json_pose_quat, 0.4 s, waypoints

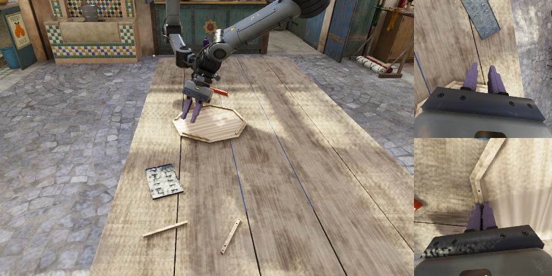R 191 19 27, 0 0 -100, 53 85 0, 8. L 470 198 134, 50 -6 -87, 28 -93 23, 26. Base. Camera 1108 771 595, -67 -51 -54, -61 79 1
{"right": {"position": [0.191, 0.019, 0.027], "rotation": [0.000, -0.274, -0.962, 0.001], "gripper": 0.008}, "left": {"position": [0.470, 0.198, 0.134], "rotation": [0.074, 0.951, 0.169, 0.249], "gripper": 0.026}, "base": [0.000, 0.000, 0.000]}

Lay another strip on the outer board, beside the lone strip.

{"right": {"position": [0.191, 0.019, 0.021], "rotation": [-0.001, -0.272, -0.962, 0.000], "gripper": 0.000}}
